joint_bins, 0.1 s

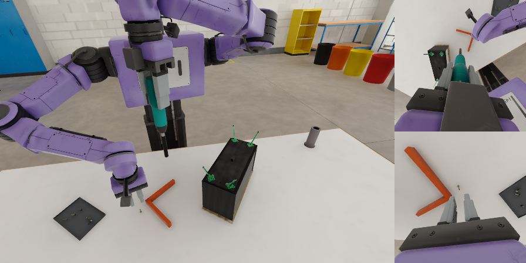R joints 60 54 95 115 -80 -100 -95, 398 -192 813, -9 -1 -100, 12 -99 0, 21. L joints 108 4 102 80 -25 -133 69, 434 -71 1168, 0 -1 -100, -86 -51 0, 36. Torso joints 771. Base. Camera 824 -102 1334, -79 25 -56, 33 94 -4

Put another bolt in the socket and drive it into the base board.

128 128 128 128 128 129 127 57 128 128 128 128 128 128 128 1 128 128 128 128
